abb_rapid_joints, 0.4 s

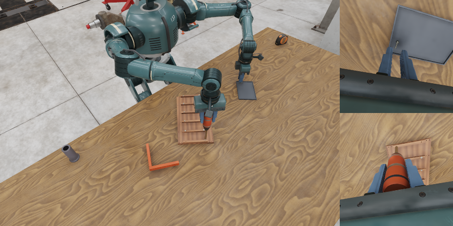R joints 108 20 -111 64 -68 85 -105, 580 -141 186, 1 0 -100, -57 -82 0, 36. L joints 82 64 -95 110 -98 79 93, 418 301 40, 0 0 -100, 73 -68 0, 17. Torso joints 315. Base. Camera 920 -545 851, -54 36 -76, 62 78 -7
T_ROB_R: MoveAbsJ [107.9,19.9,-111.2,63.6,-68.5,84.6,-105.2], vmax, fine, tool0;
T_ROB_R: g_MoveTo 36.4;
T_ROB_L: MoveAbsJ [81.6,64.5,-95.0,109.7,-97.6,79.1,93.1], vmax, fine, tool0;
T_ROB_L: g_MoveTo 16.6;
Set_torso [314.9];
Set_base [0.0,0.0,0.0];

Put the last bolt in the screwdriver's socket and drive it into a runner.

T_ROB_R: MoveAbsJ [108.4,19.6,-112.9,64.0,-67.3,83.5,-105.3], vmax, fine, tool0;
T_ROB_R: g_MoveTo 0.0;
T_ROB_L: MoveAbsJ [81.5,64.5,-95.1,109.7,-97.7,79.0,93.1], vmax, fine, tool0;
Set_torso [315.8];
Set_base [0.1,0.1,0.0];
